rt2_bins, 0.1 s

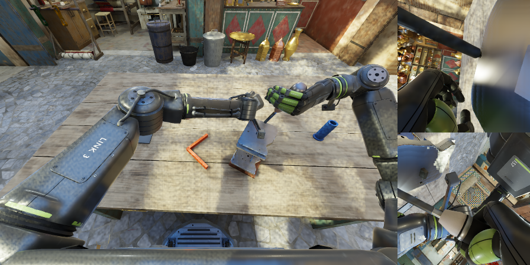R 464 -221 303, 55 83 -9, -81 50 -30, 0, tips 16 42 123, 21 49 125, 4 45 122, -12 47 122, -28 50 109. L 590 -216 139, 60 14 -79, -47 86 -21, 5, tips 18 -33 107, 18 -61 108, 7 -44 74, -10 -40 66, -21 -39 59. Base. Head 0 50. Camera 99 -3 565, 64 0 -77, 0 -100 0

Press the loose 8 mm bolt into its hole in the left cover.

0 128 128 128 128 128 129 255 128 128 128 128 128 128 128 128 128 128 128 128 128 128 128 128 128 128 128 128 128 243 128 128 128 128 128 128 128 128 128 128 128 128 128 128 128 128 128 128 128 128
